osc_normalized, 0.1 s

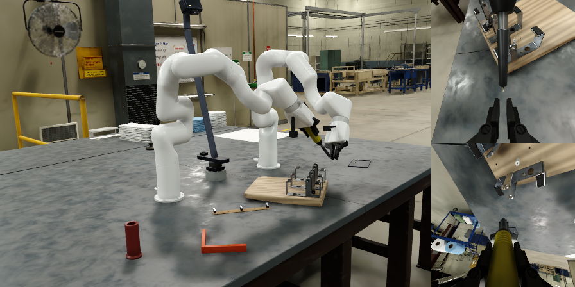R 434 151 252, 15 64 -75, -98 0 -20, 33. L 457 310 127, 17 -59 -79, -98 -1 -20, 11. Camera 1361 -1286 538, -71 68 -19, 69 72 -4

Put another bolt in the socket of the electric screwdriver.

[0.000, -0.012, 0.015, -0.008, -0.002, 0.007, 1.00, -0.004, 0.016, 0.016, 0.009, 0.003, 0.007, 0.75]
